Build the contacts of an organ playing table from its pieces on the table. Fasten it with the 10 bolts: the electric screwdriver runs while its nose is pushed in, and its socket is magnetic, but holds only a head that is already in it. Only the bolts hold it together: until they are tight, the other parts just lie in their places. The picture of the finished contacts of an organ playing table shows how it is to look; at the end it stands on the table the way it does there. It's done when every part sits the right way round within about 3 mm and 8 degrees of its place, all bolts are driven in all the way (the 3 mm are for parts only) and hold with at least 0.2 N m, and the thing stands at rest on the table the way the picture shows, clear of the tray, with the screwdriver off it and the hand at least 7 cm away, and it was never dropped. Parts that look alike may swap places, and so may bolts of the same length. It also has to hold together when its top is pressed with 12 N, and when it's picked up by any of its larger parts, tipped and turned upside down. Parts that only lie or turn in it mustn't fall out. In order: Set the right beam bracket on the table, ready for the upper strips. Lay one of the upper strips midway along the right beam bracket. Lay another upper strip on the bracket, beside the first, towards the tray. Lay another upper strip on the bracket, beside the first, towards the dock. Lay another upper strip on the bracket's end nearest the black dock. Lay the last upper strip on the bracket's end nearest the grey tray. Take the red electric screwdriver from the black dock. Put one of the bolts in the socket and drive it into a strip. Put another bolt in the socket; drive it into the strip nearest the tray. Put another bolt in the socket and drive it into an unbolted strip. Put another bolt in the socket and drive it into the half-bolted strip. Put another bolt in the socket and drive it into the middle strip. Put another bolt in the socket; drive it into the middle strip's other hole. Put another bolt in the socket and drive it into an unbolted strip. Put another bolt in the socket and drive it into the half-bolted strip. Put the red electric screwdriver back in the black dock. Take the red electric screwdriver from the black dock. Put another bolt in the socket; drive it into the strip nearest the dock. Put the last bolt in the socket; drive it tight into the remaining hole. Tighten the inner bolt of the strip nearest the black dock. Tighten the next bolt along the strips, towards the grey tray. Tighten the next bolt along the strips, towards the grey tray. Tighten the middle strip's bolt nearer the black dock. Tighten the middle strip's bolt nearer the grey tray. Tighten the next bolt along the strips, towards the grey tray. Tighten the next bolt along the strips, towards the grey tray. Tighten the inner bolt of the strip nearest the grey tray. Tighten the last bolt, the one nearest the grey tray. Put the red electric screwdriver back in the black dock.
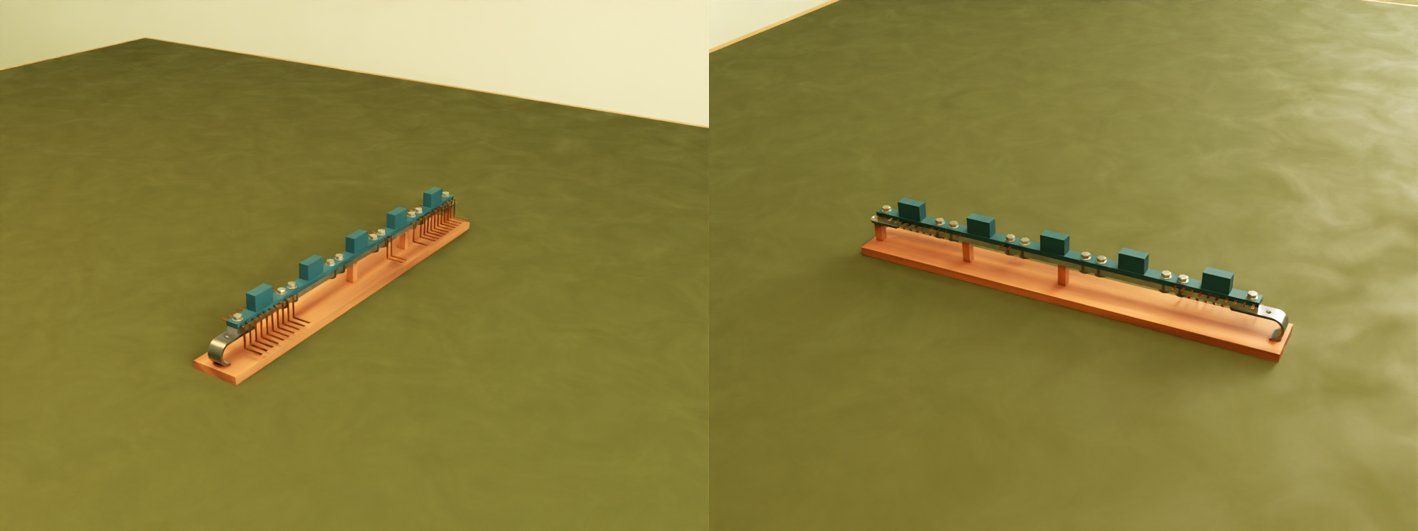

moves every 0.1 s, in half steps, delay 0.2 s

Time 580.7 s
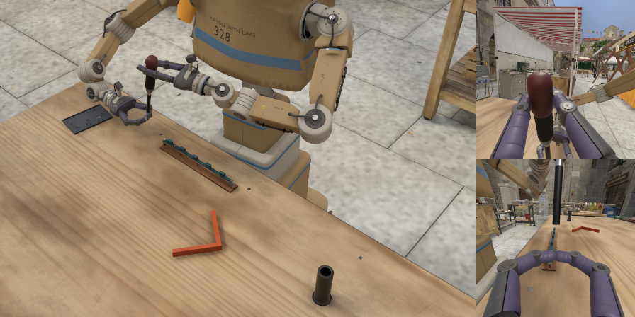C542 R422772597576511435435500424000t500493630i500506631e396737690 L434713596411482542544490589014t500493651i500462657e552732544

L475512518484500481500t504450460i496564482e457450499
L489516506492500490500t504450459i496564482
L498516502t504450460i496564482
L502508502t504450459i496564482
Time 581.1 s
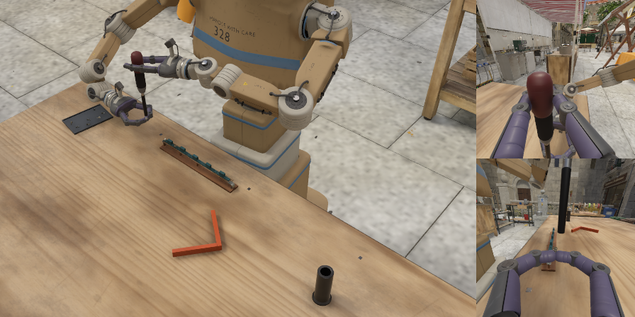C542 R422772597575510435434499425000t500493630i500506631e397738691 L424716602410506543543496590014t500493651i500462657e538718542

R502496502 Lt504450460i496564482
L504498501t504450459i496564482
Lt504450460i496564482
Lt504450459i496564482
Lt504450460i496564482
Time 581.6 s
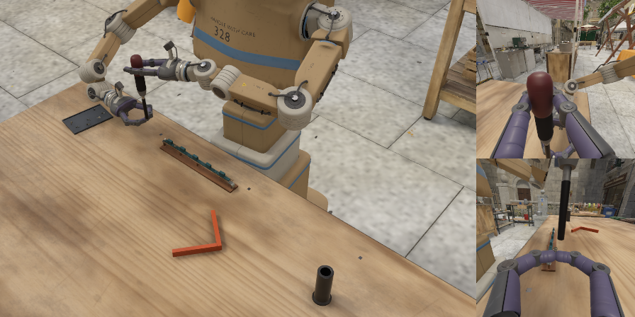C542 R422772597575510435434499425000t500493630i500506631e397738691 L424718602410507543543496590014t500493651i500462657e537718542

Lt504450459i496564482
Lt504450460i496564482
Lt504450459i496564482
Lt504450460i496564482
Lt504450459i496564482
Lt504450460i496564482
Lt504450459i496564482
Lt504450460i496564482
Lt504450459i496564482
Lt504450460i496564482
Lt504450459i496564482
Lt504450460i496564482
Lt504450459i496564482
Lt504450460i496564482
Lt504450459i496564482
Lt504450460i496564482
Lt504450459i496564482
Lt504450460i496564482
Lt504450459i496564482
Lt504450460i496564483
Lt504450459i496563483
Lt504450460i496564483
Lt504450459i496564482
Lt504450460i496564482
Lt504450459i496565482
Lt504450460i496564482
Lt504450459i496563482
Lt504450460i496563482
Lt504450459i496563483
Lt504450460i496563483
Lt504450459i496563483
Lt504450460i496563483
Lt504450459i496564483
Lt504450460i496564483
Lt504450459i496564483
Lt504450460i496564482
Lt504450459i496564482
Lt504450460i496564482
Lt504450459i496564482
Lt504450460i496563482
Lt504450459i496563483
Lt504450460i496563483
Lt504450459i496563483
Lt504450460i496563483
Lt504450459i496564483
Lt504450460i496564483
Lt504450459i496564483
Lt504450460i496564482
Lt504450459i496564482
Lt504450460i496564482
Lt504450459i496564482
Lt504450460i496563482
Lt504450459i496563483
Lt504450460i496563483
Lt504450459i496563483
Lt504450460i496563483
Lt504450459i496564483
Lt504450460i496564483
Lt504450459i496564483
Lt504450460i496564482
Lt504450459i496564482
Lt504450460i496564482
Lt504450459i496564482
Lt504450460i496563482
Lt504450459i496563483
Lt504450460i496563483
Lt504450459i496563483
Lt504450460i496563483
Lt504450459i496564483
Lt504450460i496564483
Lt504450459i496564483
Lt504450460i496564482
Lt504450459i496564482
Lt504450460i496564482
Lt504450459i496564482
Lt504450460i496563482
Lt504450459i496563483
Lt504450460i496563483
Lt504450459i496563483
Lt504450460i496563483
Lt504450459i496564483
Lt504450460i496564483
Lt504450459i496564483
R503496497 Lt504450460i496564482
R505494495 Lt504450459i496564482
R508494490502498500500 Lt504450460i496565482
R509492486 Lt504450459i496563482
R507492486500498500500 Lt504450460i496563482
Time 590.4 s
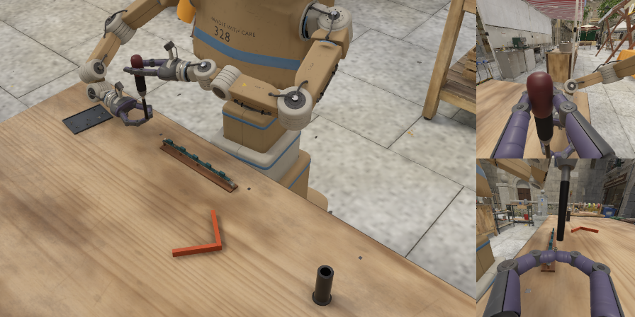C542 R422772596575510435434500425000t500493630i500506631e397738691 L424718602410507543543496590014t500493651i500463657e537718542

R506492489 Lt504450459i496563483
R505492493 Lt504450460i496563483
Lt504450459i496563483
R504494499 Lt504450460i496563483
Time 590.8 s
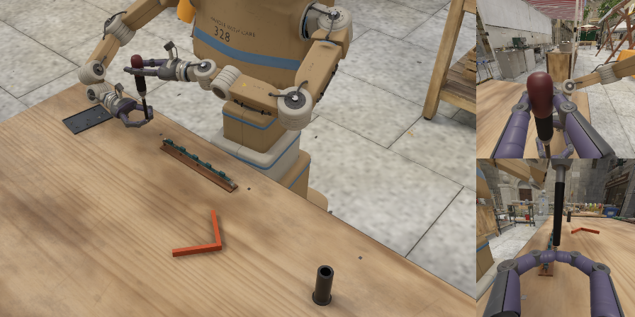C542 R423771593576510436435500424000t500493630i500506631e397738688 L424718602410507543543496590014t500493651i500463657e537718542

Lt504450459i496564483
Lt504450460i496564483
Lt504450459i496564483
Lt504450460i496564482
Lt504450459i496564482
Lt504450460i496564482
Lt504450459i496564482
Lt504450460i496563482
Lt504450459i496563483
Lt504450460i496563483
Lt504450459i496563483
Lt504450460i496563483
R505494503 Lt504450459i496564483
R505490505 Lt504450460i496564483
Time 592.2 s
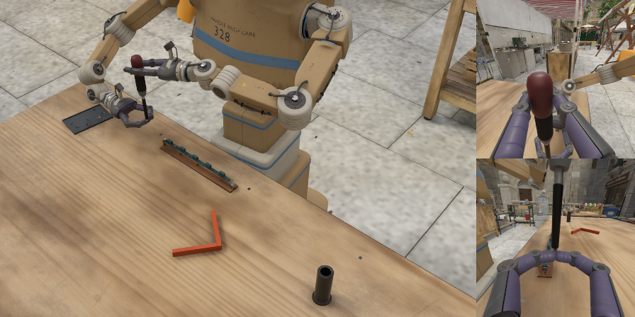C542 R423771593576510436435500424000t500493630i500506631e397738687 L424718602410507543543496590015t500493651i500462657e537718542

R503490503 Lt504450459i496564483
R502494500 Lt504450460i496564482
Lt504450459i496564482
Lt504450460i496564482
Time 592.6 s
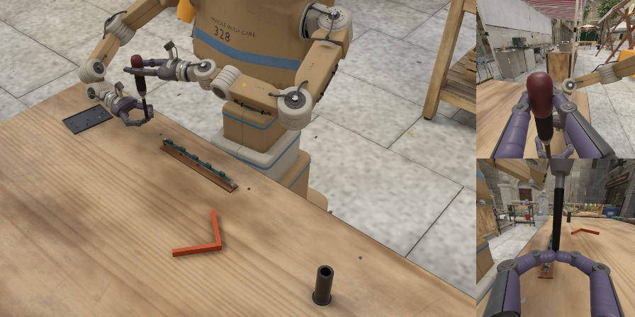C542 R423769593576510436435500424000t500493630i500506631e397738688 L424718602410507543543496590015t500493651i500462657e537718542

L502494502t504450459i496563482
L502488502t504450460i496563482
L502482502t504450459i496563483
L504480501t504450460i496563483
L504486501t504450459i496563483
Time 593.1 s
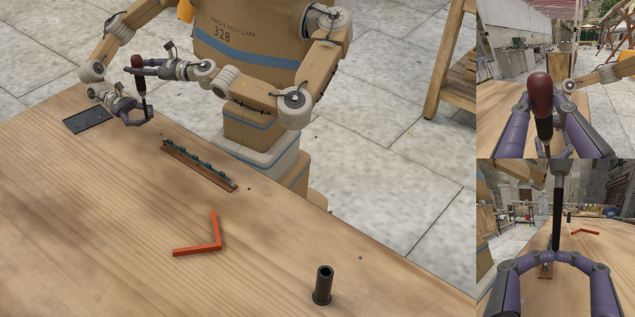C542 R423769593576510436435500424000t500493630i500506631e397738688 L424718602410508543543496590014t500493651i500463657e537718542

R502498502t500502498i500496498 Lt504450460i496563483
Lt504450459i496564483
Lt504450460i496564483
R504496499 Lt504450459i496564483
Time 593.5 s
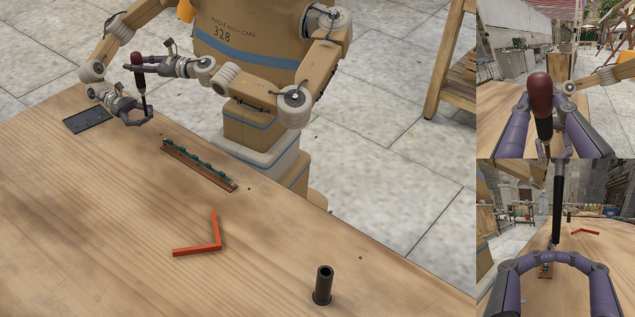C542 R423770593576510436435500424000t500494629i500504630e397738688 L424716602410507543543496590015t500493651i500462657e536717542

Lt504450460i496564482
Lt504450459i496564482
Lt504450460i496564482
Lt504450459i496563482
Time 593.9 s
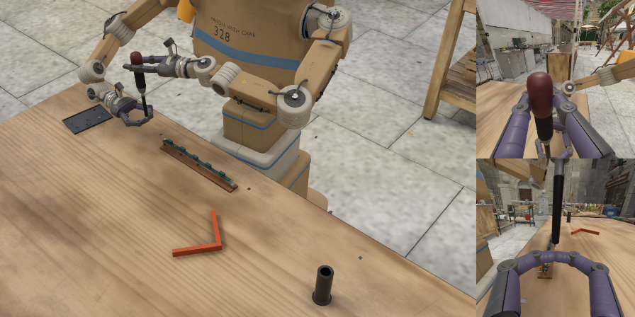C542 R423770593576510436435500424000t500493629i500504629e397738688 L424716602410507543543496590014t500493651i500463657e536717542

Lt504450460i496563482
Lt504450459i496563483
Lt504450460i496563483
Lt504450459i496562483
Lt504450460i496563483
Lt504450459i496564483
Lt504450460i496564483
Lt504450459i496564483
Lt504450460i496564483
L506496499t504450459i496564482
R504498501502500502500 L517496492t504450460i496564482
R512500498506500507500 L534500485t504450459i496564482
R529506492516502519500 L557512471t504450460i496563482
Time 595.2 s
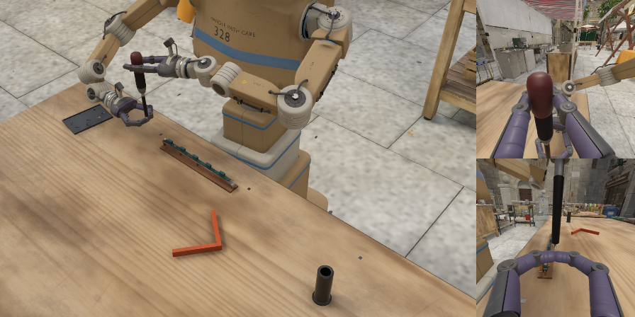C542 R423770593576510436435500424000t500493629i500504629e397738688 L424716602410507543543496590014t500493651i500462657e537717542

R546512484527502529500 L574526462500500502500t504450459i496563482e579516475
R561518477535504540500 L581540458t504450460i496563483
R562522476535504542500 L574546462t504450459i496563483
R549524479528504535500 L561548469500502502500t504450460i496563483
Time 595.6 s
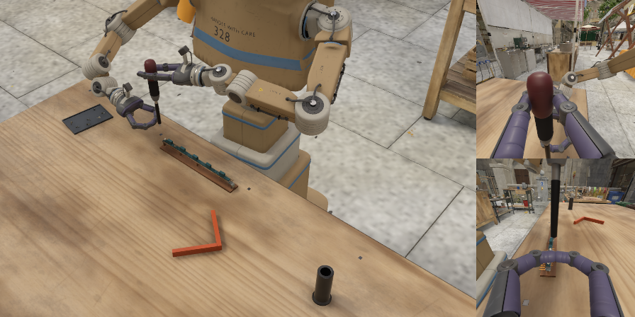C542 R430772591572531438435501424000t500493629i500504629e397738690 L436720596410507543543496590014t500493651i500463657e548719538

R532524485517504523500 L542540479t504450459i496563483
R520518490508502510500 L524528489t504450460i496564483
R511510496 L511514496t504450459i496564483
Lt504450460i496564483
